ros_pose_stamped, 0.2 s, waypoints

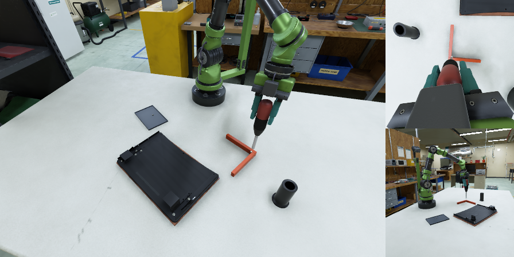R 399 -67 184, 12 -21 -97, -87 -50 0, 41. Camera 678 -441 542, -65 33 -69, 47 88 -2
pose: {position: {x: 0.3991, y: -0.0672, z: 0.1843}, orientation: {x: 0.858, y: -0.499, z: 0.107, w: 0.060}}
gripper: {position: 0.0405}

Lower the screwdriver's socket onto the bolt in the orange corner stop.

pose: {position: {x: 0.3982, y: -0.0689, z: 0.1743}, orientation: {x: 0.859, y: -0.497, z: 0.108, w: 0.059}}
gripper: {position: 0.0306}
